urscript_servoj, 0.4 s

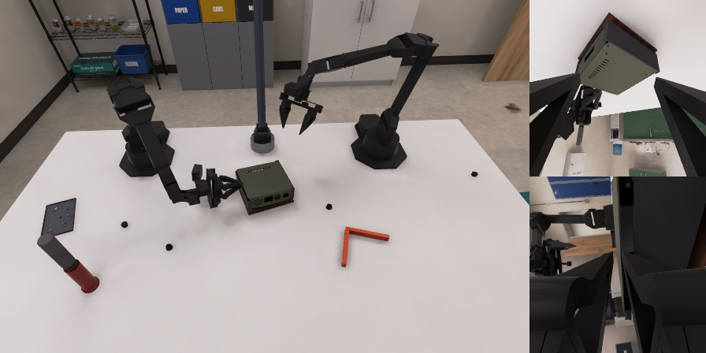R joints 33 29 117 97 76 124, 297 -81 87, -34 93 -13, 4 -13 -99, 8. L joints 93 -10 115 -34 59 69, 137 104 190, 46 -34 -82, 60 80 1, 66. Camera 974 6 810, -70 0 -71, 2 100 -2
servoj([0.5770, 0.5026, 2.0458, 1.6884, 1.3345, 2.1727]) # right
rq_move(225) # right
servoj([1.6264, -0.1738, 2.0010, -0.5854, 1.0336, 1.2088]) # left
rq_move(0) # left

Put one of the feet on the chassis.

servoj([0.5314, 0.4961, 2.0567, 1.6590, 1.3574, 2.1716]) # right
rq_move(224) # right
rq_move(1) # left
